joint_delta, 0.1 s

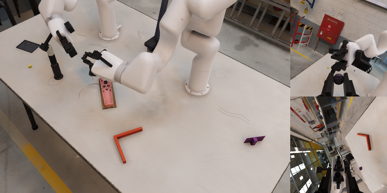R joints 80 -18 -62 138 94 44 -21, 498 -55 300, 29 93 -22, -41 -8 -91, 28. L joints -4 -1 12 139 104 78 -114, 480 48 299, 17 -98 0, -89 -16 43, 18. Camera 933 750 1001, -49 -43 -76, -67 74 1

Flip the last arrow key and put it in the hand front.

R513512512496537490492500 L517510517488528475492490
